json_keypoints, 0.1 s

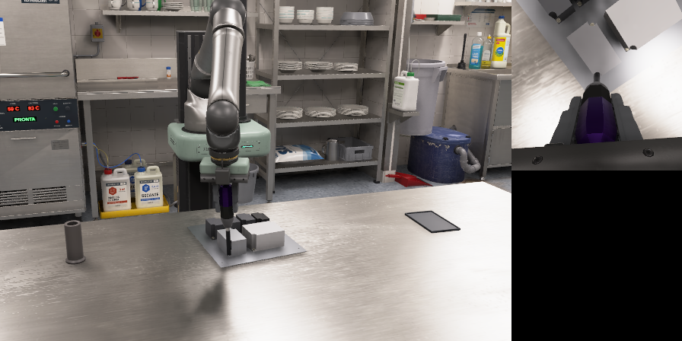R 608 -86 145, -8 7 -99, 41 91 3, 31. Base. Camera 1755 -408 595, -91 31 -29, 32 95 2
{"arm": {"points": [617.6, -93.9, 264.8, 597.5, -108.9, 144.7, 618.3, -62.7, 146.2]}, "base": [0.0, 0.0, 0.000]}

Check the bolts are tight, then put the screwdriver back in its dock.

{"arm": {"points": [617.1, -93.3, 260.9, 602.8, -94.4, 141.3, 612.7, -77.1, 141.6]}}
